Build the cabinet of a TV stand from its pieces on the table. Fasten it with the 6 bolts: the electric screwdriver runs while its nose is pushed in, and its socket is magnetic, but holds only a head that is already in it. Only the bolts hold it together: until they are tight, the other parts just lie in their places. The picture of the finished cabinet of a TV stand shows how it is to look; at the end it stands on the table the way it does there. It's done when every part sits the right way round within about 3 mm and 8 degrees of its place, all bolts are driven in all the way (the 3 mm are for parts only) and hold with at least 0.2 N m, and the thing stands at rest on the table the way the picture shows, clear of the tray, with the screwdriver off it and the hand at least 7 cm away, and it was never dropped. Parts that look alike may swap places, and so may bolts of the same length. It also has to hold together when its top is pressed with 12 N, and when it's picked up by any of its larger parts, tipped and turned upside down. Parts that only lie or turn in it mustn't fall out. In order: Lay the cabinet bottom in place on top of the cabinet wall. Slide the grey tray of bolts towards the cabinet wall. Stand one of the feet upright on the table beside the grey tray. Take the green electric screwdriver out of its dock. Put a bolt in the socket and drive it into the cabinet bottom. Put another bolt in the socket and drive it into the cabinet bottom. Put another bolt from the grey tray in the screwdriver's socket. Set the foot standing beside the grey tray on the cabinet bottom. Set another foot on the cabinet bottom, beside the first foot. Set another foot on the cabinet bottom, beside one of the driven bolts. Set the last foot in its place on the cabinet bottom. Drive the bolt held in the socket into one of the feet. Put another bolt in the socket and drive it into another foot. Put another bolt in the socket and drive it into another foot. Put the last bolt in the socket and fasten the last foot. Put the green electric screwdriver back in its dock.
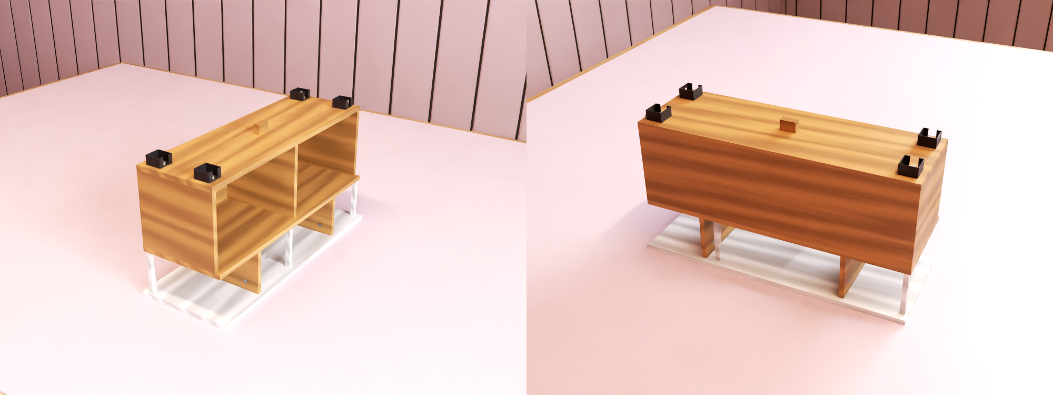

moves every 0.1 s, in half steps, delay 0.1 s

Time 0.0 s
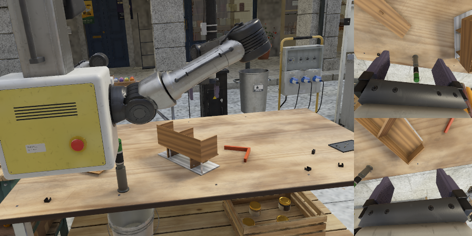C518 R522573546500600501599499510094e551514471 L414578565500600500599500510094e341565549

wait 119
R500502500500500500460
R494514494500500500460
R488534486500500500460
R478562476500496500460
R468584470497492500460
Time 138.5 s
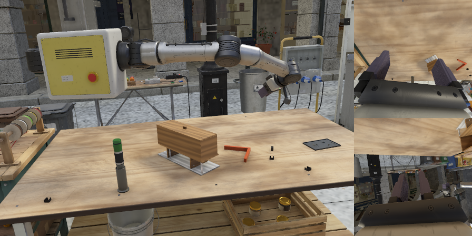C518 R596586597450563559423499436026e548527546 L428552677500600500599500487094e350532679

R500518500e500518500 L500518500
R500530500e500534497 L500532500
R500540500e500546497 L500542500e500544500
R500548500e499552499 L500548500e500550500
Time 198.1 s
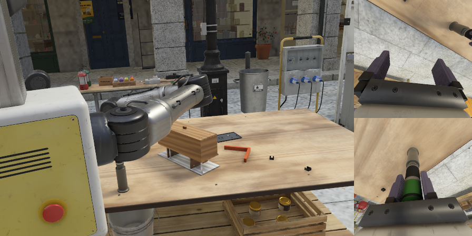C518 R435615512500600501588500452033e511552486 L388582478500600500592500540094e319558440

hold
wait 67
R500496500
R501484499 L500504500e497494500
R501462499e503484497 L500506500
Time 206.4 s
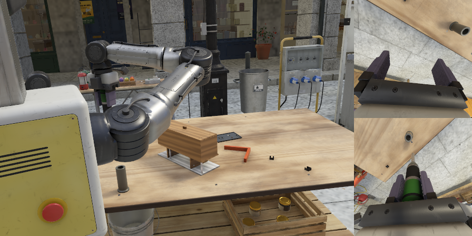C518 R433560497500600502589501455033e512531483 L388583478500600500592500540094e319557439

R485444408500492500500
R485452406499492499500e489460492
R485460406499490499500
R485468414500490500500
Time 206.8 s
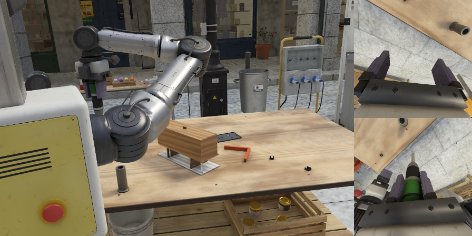C518 R431549478500600502592500461033e511523481 L388583478500600500592500540094e319557439

R489480434
R492490456499496501500
R495496479
hold
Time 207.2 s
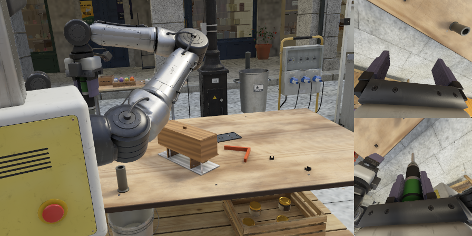C518 R429546466500600502594501465033e508518480 L388583478500600500592500540094e319557439

hold
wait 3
B502500497
B504499492
B506497486
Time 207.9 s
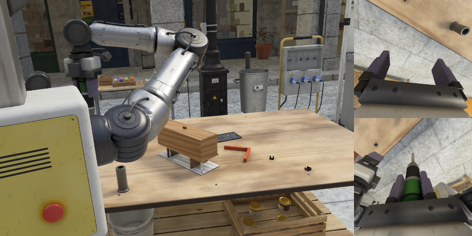C518 R429546466500600501594501465033e508518480 L388583478500600500592500540094e319557440

B509497481
B513497475
B516496470
B519495466
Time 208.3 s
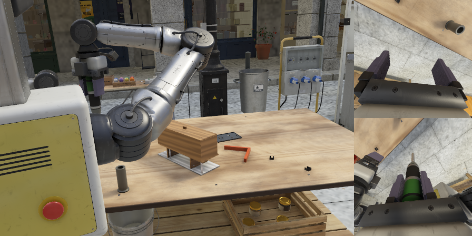C518 R434546469500600501592501460033e513518479 L394583483500600500594500535094e322557449

B522494461
B525494456
B529495451
B534495447
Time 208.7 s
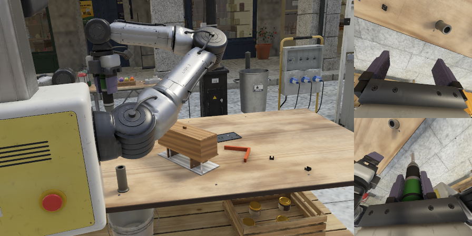C518 R443546476500600501587501450033e523518477 L405583495500600500597500524094e330557468

B538496443
B542497439
B546498436
B551501432
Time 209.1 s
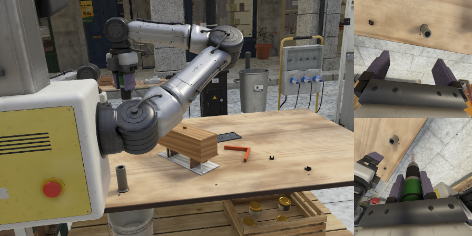C518 R456546486500600501578501437033e535518473 L422583511500600500600500508094e344557496

B555504429
R499498501 B559507426
B562510423
B565514421
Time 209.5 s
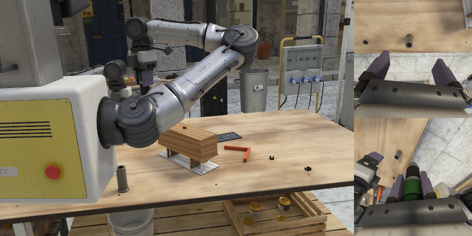C518 R471546498500600501563501422033e546518470 L442583529500600500599500488094e362557531

B567519419
B569525417
B569529416
B569533415
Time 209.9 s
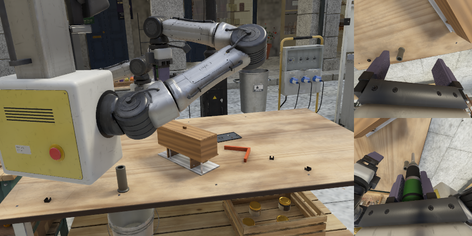C518 R484546511501600501543501410033e550518466 L463583548500600500594500465094e387557569

B567538415
B566544414
B563548414
B559550415
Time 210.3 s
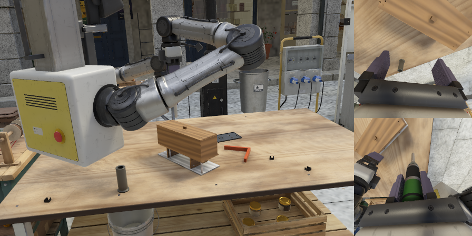C518 R494546523501600501520501402033e547518463 L483583564500600500582500443094e413557603

B555552416
B551555416
B545557417
B540557419
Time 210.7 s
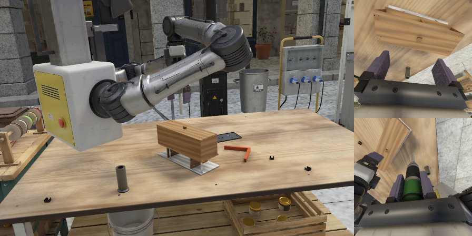C518 R498546533501600501495501400033e535518462 L498583575500600500566500425094e440557630

B536557421
B531555423
B525553426
B520551429
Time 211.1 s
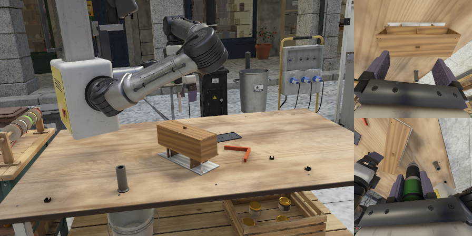C518 R497546539501600501472501404033e516518461 L506583580500600500547500412094e462557646

B516548433
B513545436
B510541439
B507537443
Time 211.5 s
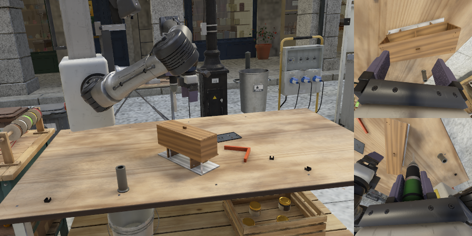C518 R492546541501600500454501411033e495518461 L509583580500600500528500404094e479557654

B505534447
B503530452
B502526456
B501522461
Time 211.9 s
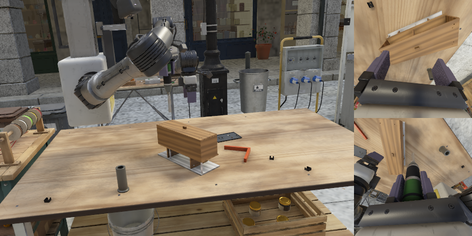C518 R485546541501600500441501420033e477518462 L509583577500600500513500401094e491557654

B500519466
B499516471
B499513477
B499510482
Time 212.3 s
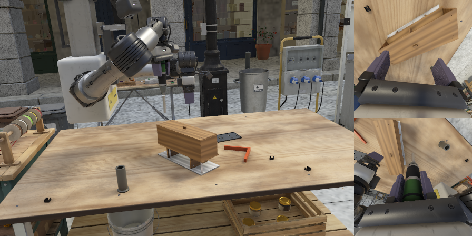C518 R480546541501600500433501426033e464518462 L507583574500600500503500400094e497557653

B500507487
B500504492
hold
hold
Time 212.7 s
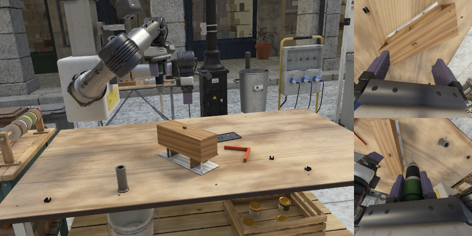C518 R478546540501600500430501429033e458518463 L506583573500600500499500400094e500557652

hold
hold
hold
hold
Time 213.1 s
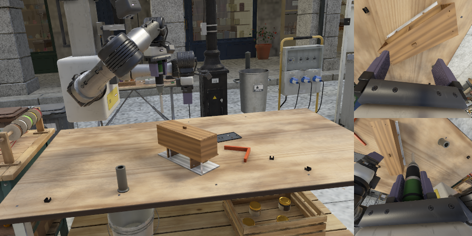C518 R478546540501600500430501429033e458518463 L506583572500600500499500400094e500557652

hold
hold
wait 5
L503502500500498500460
L517506508500494497460e500488511
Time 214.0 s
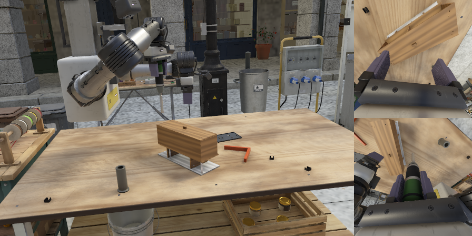C518 R478546540501600500430501429033e458518463 L506583572500600500499500400094e500557652

L536514520500486494460e499478527
L557528541501470490500
L571540556501456487500
L576548568504450484460
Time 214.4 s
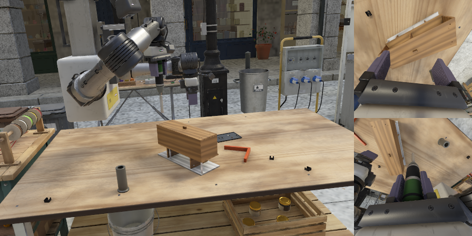C518 R478546540501600500430501429033e458517463 L513586577504600500510500400088e499554656

L575548572505450483460e494512550
Re500502500 L575550575505452483460
L574550576505454486460
L571548576507456487460
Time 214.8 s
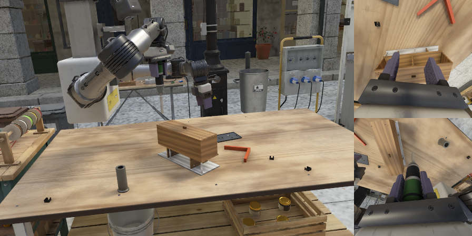C518 R478546540501600500430501429033e458519463 L529596592514599507544500410052e498558667

L570556575508458489467
L568554573510460490500
L567556572508464491500
L565558571508466491500
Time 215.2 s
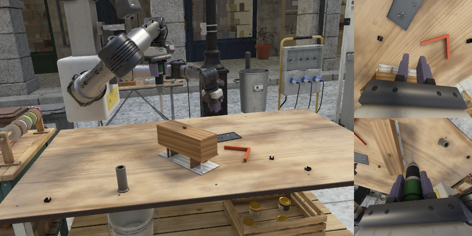C518 R478546540501600500430501429033e458518463 L543607608517597517570500428016e496562672

L564562572508470491500
L562564571508472494500
L561570567507474496500
L557576562507478496500
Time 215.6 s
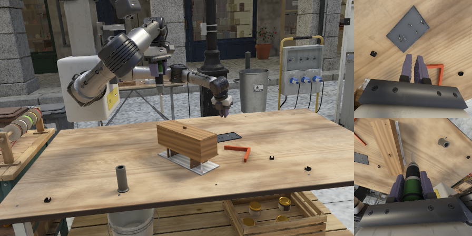C518 R478546540501600500430501429033e458518463 L556620624517595527584500446010e495568673

L551582554506482494500
L539590543504488496500
L529592530503492497500
L516576515
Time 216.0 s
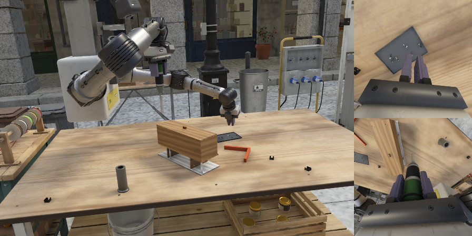C518 R478546540501600500430501429033e458518463 L567637636515593533591500459010e495577668

L506552503
L503526497
L501510499
L501502499500500500500
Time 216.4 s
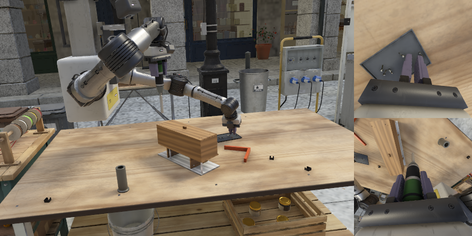C518 R478546540501600500430501429033e458518463 L569649638515593534592500460010e494583663

L500500497
hold
hold
hold
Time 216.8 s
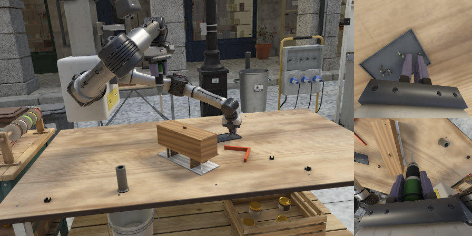C518 R478546540501600500430501429033e458518463 L569649638515593534592500460010e494583663

hold
hold
L500500500
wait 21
L499506501500496500500
L497512503500492500500
L497518503
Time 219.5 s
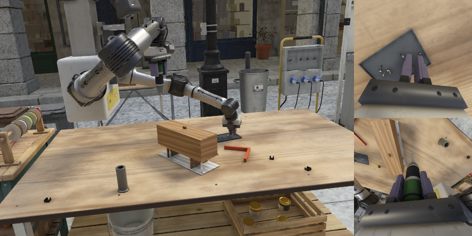C518 R478546540501600500430501429033e458518463 L568650638514593534592500462010e494583662

L499518501500496500500
L501514501
L501510501
L500506500
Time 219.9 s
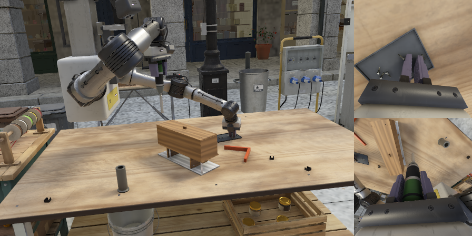C518 R478546540501600500430501429033e458518463 L568653639513593535593500464010e494585661

hold
hold
L499504499500500500490
hold
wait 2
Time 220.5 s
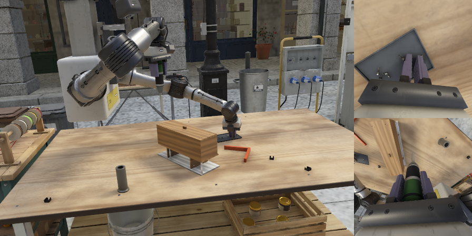C518 R478546540501600500430501429033e458518463 L568653639513593535593500464006e494586660

hold
hold
hold
hold
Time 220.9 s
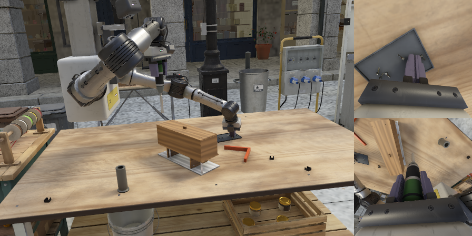C518 R478546540501600500430501429033e458518463 L568653639513593535593500464002e494586660

hold
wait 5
L499498499500502500500
L499490499500504500500
L499486499500512500500
